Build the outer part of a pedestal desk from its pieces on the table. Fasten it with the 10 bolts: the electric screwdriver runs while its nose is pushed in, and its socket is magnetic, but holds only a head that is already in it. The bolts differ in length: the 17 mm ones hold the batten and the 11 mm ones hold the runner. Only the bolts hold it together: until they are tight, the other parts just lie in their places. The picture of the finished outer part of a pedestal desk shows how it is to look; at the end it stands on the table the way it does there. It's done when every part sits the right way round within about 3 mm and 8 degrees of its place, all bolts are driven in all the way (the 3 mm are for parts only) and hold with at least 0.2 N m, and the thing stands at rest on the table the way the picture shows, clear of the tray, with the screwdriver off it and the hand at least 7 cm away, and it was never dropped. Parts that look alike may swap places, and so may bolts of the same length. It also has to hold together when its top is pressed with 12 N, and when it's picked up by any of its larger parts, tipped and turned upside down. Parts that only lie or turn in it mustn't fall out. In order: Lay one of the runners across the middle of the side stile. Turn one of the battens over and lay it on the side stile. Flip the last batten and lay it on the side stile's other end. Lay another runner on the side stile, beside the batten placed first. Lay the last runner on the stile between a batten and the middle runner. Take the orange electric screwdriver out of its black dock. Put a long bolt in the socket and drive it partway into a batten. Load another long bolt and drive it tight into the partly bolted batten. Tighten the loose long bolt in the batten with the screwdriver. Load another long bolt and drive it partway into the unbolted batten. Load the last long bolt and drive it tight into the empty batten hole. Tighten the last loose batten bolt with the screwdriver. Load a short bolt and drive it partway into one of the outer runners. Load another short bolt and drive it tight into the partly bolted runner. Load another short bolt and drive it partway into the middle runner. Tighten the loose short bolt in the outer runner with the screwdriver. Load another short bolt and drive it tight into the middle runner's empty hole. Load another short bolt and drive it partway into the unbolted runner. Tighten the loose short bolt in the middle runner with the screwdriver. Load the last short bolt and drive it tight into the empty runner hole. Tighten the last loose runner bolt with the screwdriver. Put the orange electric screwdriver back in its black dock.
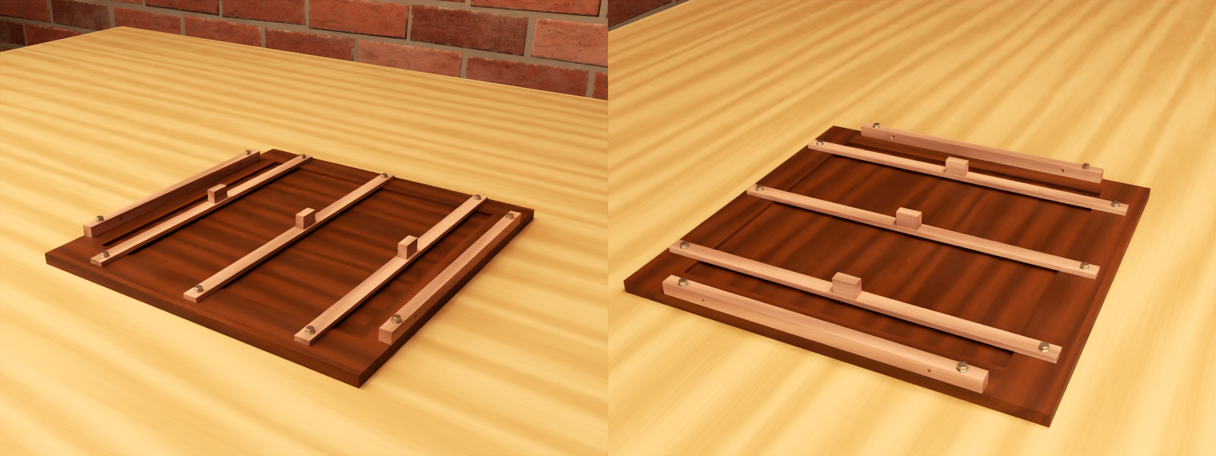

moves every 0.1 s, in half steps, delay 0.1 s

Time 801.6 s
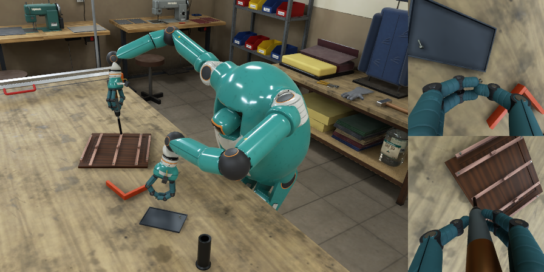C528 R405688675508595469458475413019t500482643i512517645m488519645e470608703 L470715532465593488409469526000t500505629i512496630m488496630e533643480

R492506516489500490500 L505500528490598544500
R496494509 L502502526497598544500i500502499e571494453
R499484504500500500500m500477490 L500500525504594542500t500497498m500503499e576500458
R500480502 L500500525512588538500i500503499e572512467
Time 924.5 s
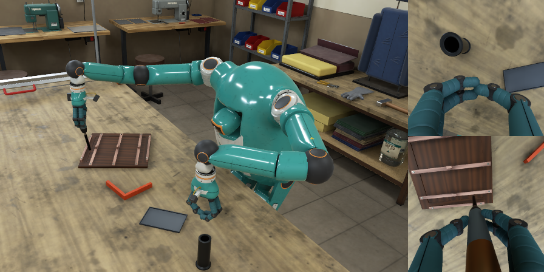C528 R383678607500600501502501400019t500481644i512517646m488518646e439638651 L511693480500600500414500551000t500505629i512497630m488496630e583631461

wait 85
Rm500476489
hold
hold
hold
hold
hold
hold
hold
hold
hold
hold
hold
hold
hold
hold
hold
hold
hold
hold
hold
hold
hold
hold
hold
hold
hold
hold
R502496500 L500496498498500500500
R502486500 L500482494493504504500
R500476494 L500462490486508510500
R499462478498498500500e495472481 L500436482474512519500
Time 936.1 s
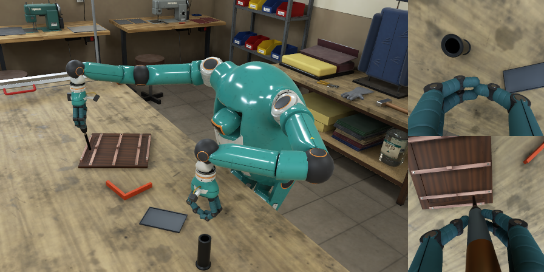C528 R383676607500600501502501400019t500481644i512517646m488518646e439637651 L511690479498600496415500553000t500505629i512497630m488496630e584629461

R498456457498494500500e494460467 L499414471465516525500
R497462431499490502500 L497406464462518530500
R500474407499488504500 L497408462461518533500
R509476397497486505500 L493410465463518532500
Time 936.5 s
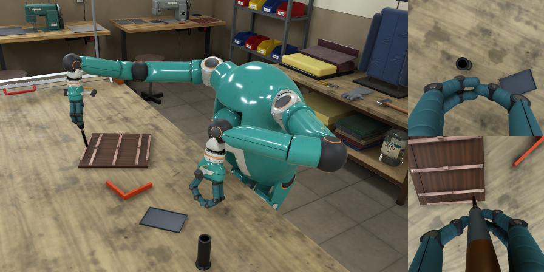C528 R382669598500600500506500400019t500481644i512517646m488518646e438631643 L510674473480595475421499562000t500505629i512497630m488496630e592620462

R521476396497484505500 L493416471466516529500
R532476399497482505500 L497436478475512523500
R544478404497484505500 L500460485485508514500
R556480410495484505500 L500482492494504508500
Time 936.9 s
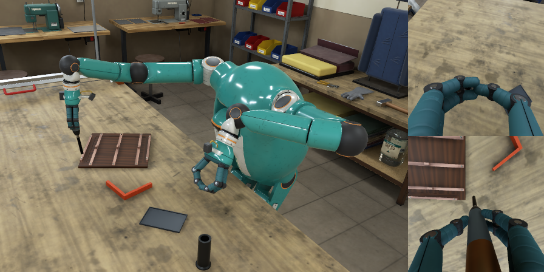C528 R386664575497600498518498402019t500481644i512517646m488518646e440628626 L508656466457579457429500571000t500505629i512497630m488496630e603611466

R565480416495482505500e508500473
R574480426495484505500 L500500500
R579482435495484503500e504490491
R585484444497484503500e500480498
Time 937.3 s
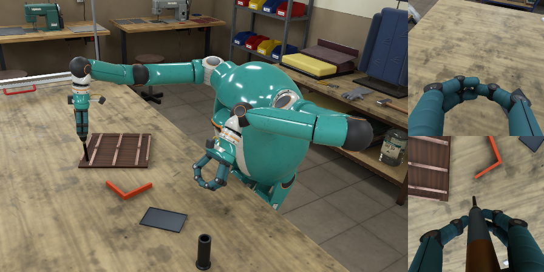C528 R400660556493600494530496405019t500481644i512517646m488518646e441628620 L508654465454577455430500572000t500505629i512497630m488496630e606609467

R589478451497486503500e500472500
R593482458496488501500e500476500
R586478466496488501500e500470500
R565486480498492500500
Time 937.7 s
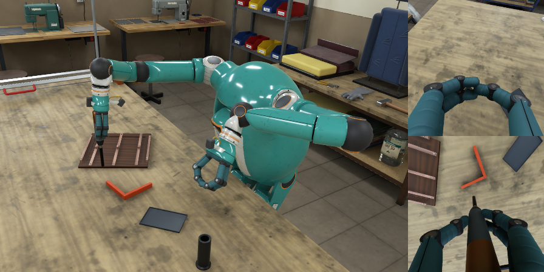C528 R422656544491599490542495409019t500481644i512517646m488518646e441622619 L508654465454577455430500572000t500505629i512497630m488496630e606609467

R541488490498496500500
R517490496
R504496499500498498500
hold
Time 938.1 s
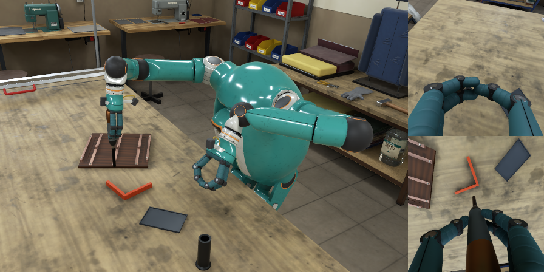C528 R430654542491599489545494411019t500481644i512517646m488518646e442621619 L508654465454577455430500572000t500505629i512497630m488496630e606609467

hold
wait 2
B500500501
B500502508
B501504520
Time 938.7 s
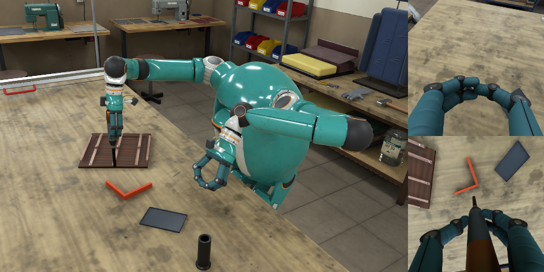C528 R430654542491599489545494411019t500481644i512517646m488518646e442621619 L508654465454577455430500572000t500505629i512497630m488496630e606609467

B502506533
B502508544
B502511553
B502512562
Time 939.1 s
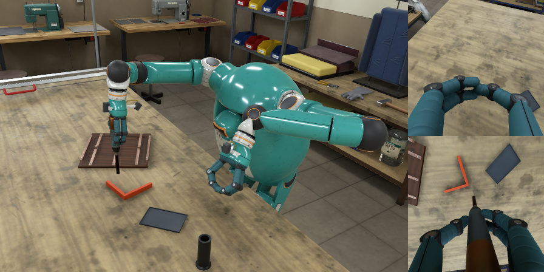C528 R438655524493599488555494417019t500481644i512517646m488518646e442621598 L525654457459577451423500563000t500505629i512497630m488496630e625609470

B502513569
B502514573
B502515575
B502515575
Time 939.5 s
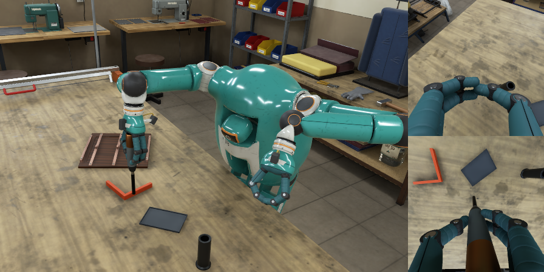C528 R457654498495599487569494428019t500481644i512517646m488518646e445621575 L554654447469577444412500548000t500505629i512497630m488496630e647609478

B502514573
B502513569
B502512562
B502510555
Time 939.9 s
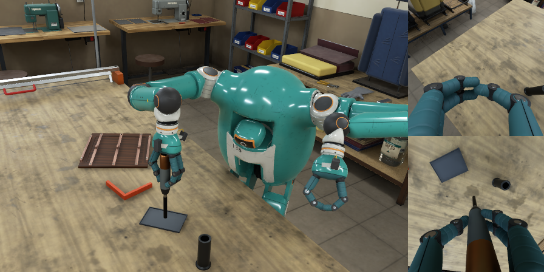C528 R489654468498599486585494448019t500481644i512517646m488518646e460621537 L595654443484577438403500525000t500505629i512497630m488496630e680609498

B502508545
B502507535
B501505523
B500502510
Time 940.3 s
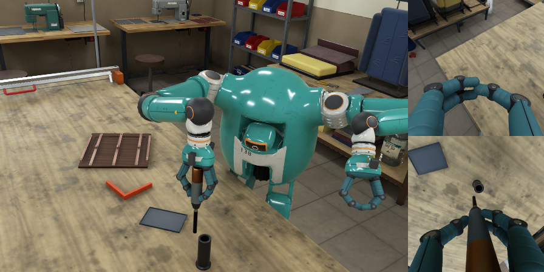C528 R506654457500599486591494458019t500481644i512517646m488518646e468621525 L615654445491577437401500513000t500505629i512497630m488496630e691609507

hold
L499498502
hold
hold
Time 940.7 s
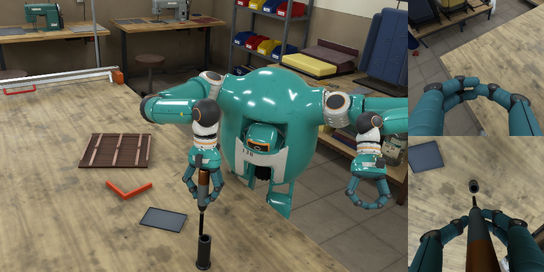C528 R508654456500599486591494460019t500481644i512517646m488518646e469621523 L618654446492577436401500512000t500505629i512497630m488496630e692609509

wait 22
Rt500529486
hold
hold
hold
hold
hold
hold
hold
hold
hold
hold
hold
hold
hold
R502500501
R506502507
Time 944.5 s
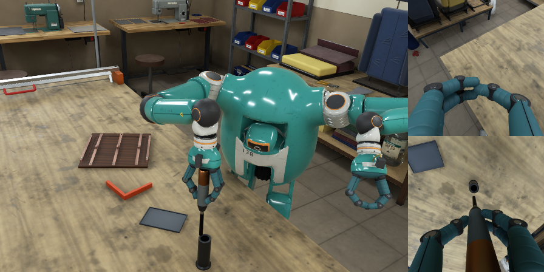C528 R509654456500599486591494460019t500481644i512517646m488518646e469621523 L618654446492577436401500512000t500505629i512497630m488496630e692609509

R510510514
R514520521
R514532521
R510544514
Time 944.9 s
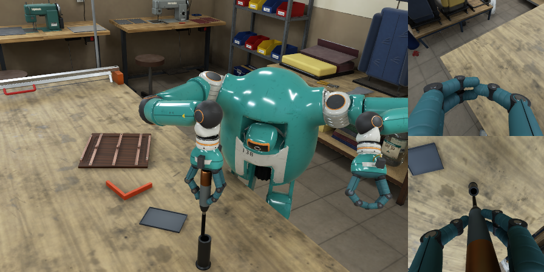C528 R511658459500599486591494460019t500481644i512517646m488518646e467624524 L618654446492577436401500512000t500505629i512497630m488496630e692609509

R504554509
R501556504
R500552500
R502548500
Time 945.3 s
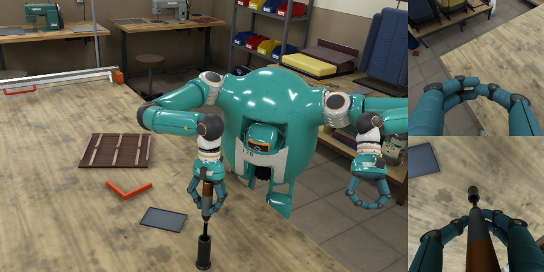C528 R512668461500599486591494460019t500481644i512517646m488518646e466630525 L618654446492577436401500512000t500505629i512497630m488496630e692609509

R504542501
R502534501
R499528502
R499520502
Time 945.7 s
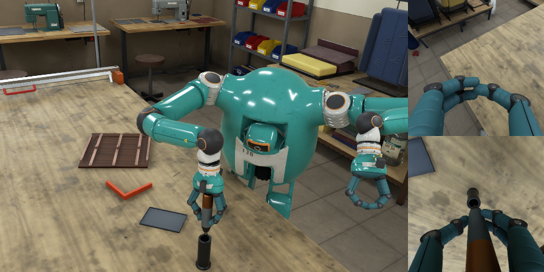C528 R512679461500599486591494460019t500481644i512517646m488518646e465636526 L618654446492577436401500512000t500505629i512497630m488496630e692609509

R500512502
hold
hold
hold
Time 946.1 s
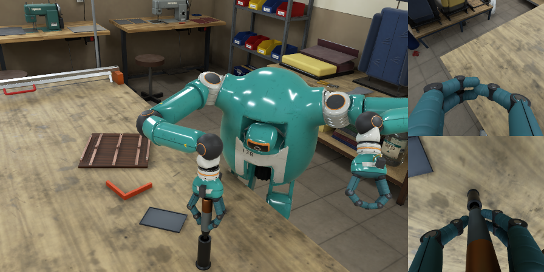C528 R512681461500599486591494460019t500481644i512517646m488518646e465637526 L618654446492577436401500512000t500505629i512497630m488496630e692609509

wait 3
R498502500
R498508500
R498510500
hold
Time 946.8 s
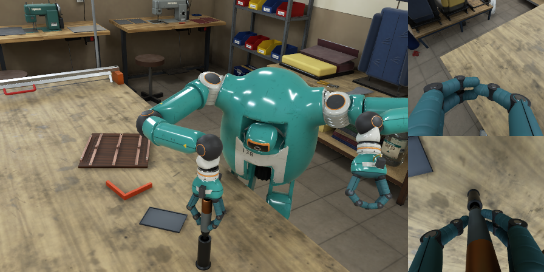C528 R512682461500599486591494460019t500481644i512517646m488518646e465637526 L618654446492577436401500512000t500505629i512497630m488496630e692609509

R500500500
R502504501
R502508501
R502510500
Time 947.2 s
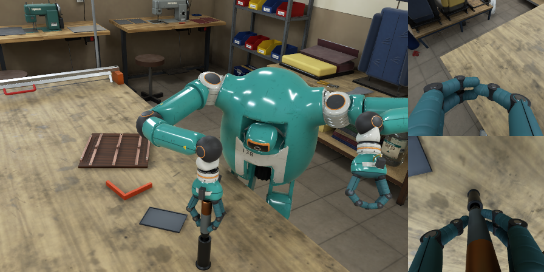C528 R512684461500599486591494460019t500481644i512517646m488518646e465638526 L618654446492577436401500512000t500505629i512497630m488496630e692609509

R501508498
R500508498
R498508499
R498510500
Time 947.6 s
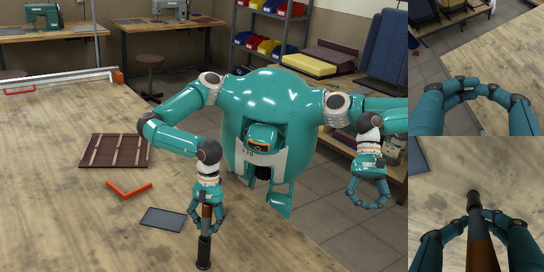C528 R512686461500599486591494460019t500481644i512517646m488518646e465639526 L618654446492577436401500512000t500505629i512497630m488496630e692609509

R500510500
R501510498
R500498500
hold
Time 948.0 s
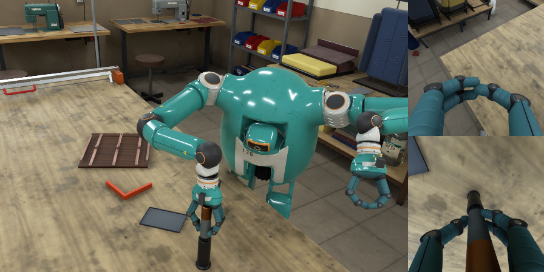C528 R512688461500599486591494460019t500481644i512516646m488518646e465640527 L618654446492577436401500512000t500505629i512497630m488496630e692609509

hold
hold
R500498498500500500500
hold
hold
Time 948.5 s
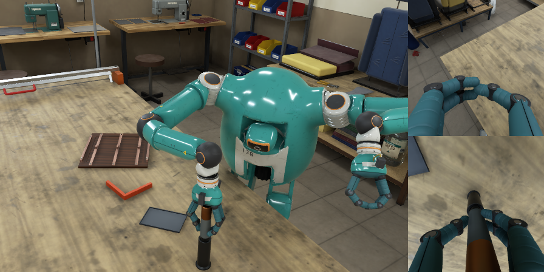C528 R512688461500599487591494460020t500480644i512517646m488518646e465640527 L618654446492577436401500512000t500505629i512497630m488496630e692609509

hold
Rt500526488i500478491m500478490
Rt500524489i500480491m500479491
Rt500513495i500489496m500489496
Rt500501500i500499500m500499500
R500500498t500499500i500501500m500501500
R500500498t500498500i500502500m500503500
Rt500498500i500503500m500503500
hold
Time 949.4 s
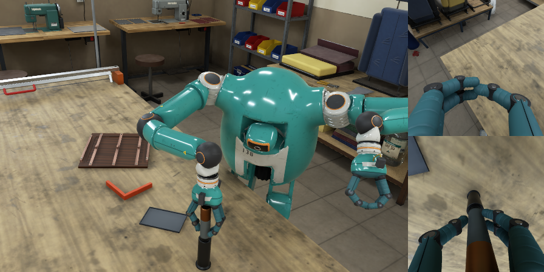C528 R512688461500599486591494460026t500477645i512519646m488521646e465640527 L618654446492577436401500512000t500505629i512497630m488496630e692609509

Rt500499499
hold
Ri500501500
Rt500500501i500503500m500501500
Rt500491501i500511500m500509500
R500498500t500490501i500511500m500510500
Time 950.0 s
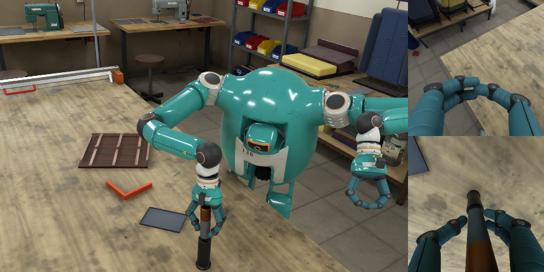C528 R512688461500599486591494460029t500476645i512522647m488523646e465640527 L618654446492577436401500512000t500505629i512497630m488496630e692609509

R500490500i500508500
R500474498t500491500i500509500m500509500
R500454498m500507500
R498434500
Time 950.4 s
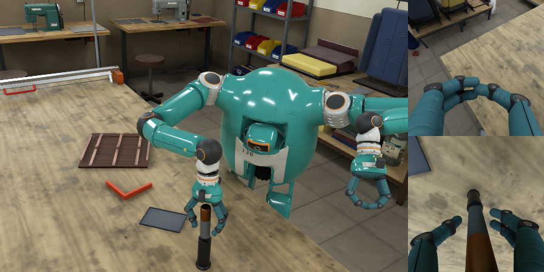C528 R512682460500599486591494460055t500463645i512535647m488535646e466637526 L618654446492577436401500512000t500505629i512497630m488496630e692609509

R498422500
R500416500
R502418500i500501500
R502422500e507440494
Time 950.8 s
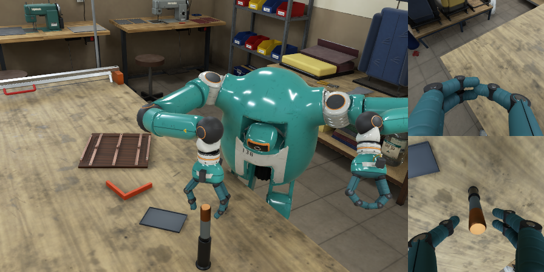C528 R512667461500599486591494460059t500461645i512537647m488537646e466631525 L618654446492577436401500512000t500505629i512497630m488496630e692609509

R502438500e504440499
R500458500
R498478500
hold
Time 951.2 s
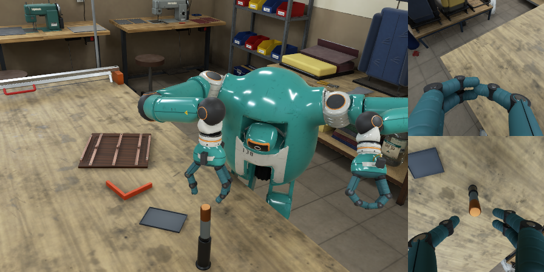C528 R512654461500599486591494460059t500461645i512538647m488537646e467620524 L618654446492577436401500512000t500505629i512497630m488496630e692609509

R500498500
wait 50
Li500499500
Lt500505502i500494502m500495502
Lt500517506i500480507m500481507
Lt500525508i500472508m500475508
